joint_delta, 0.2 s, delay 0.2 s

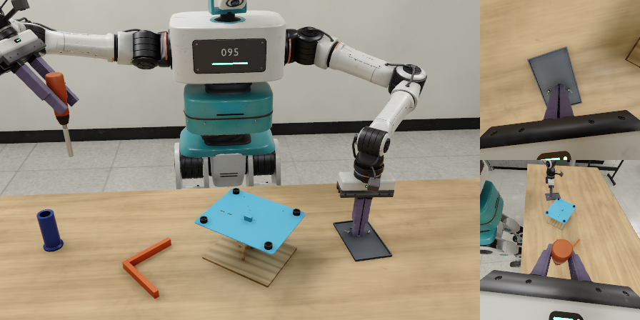R joints 128 77 -101 81 -48 99 122, 433 -376 1134, 17 62 -76, 97 -26 0, 37. L joints 73 54 -86 94 -100 80 37, 481 305 775, 1 0 -100, -6 -100 0, 2. Torso joints 315. Base. Camera 1355 -82 1503, -86 8 -50, 9 100 0

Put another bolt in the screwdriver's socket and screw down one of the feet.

R485485513575516453544491 L520531530522556519427498 B500500500
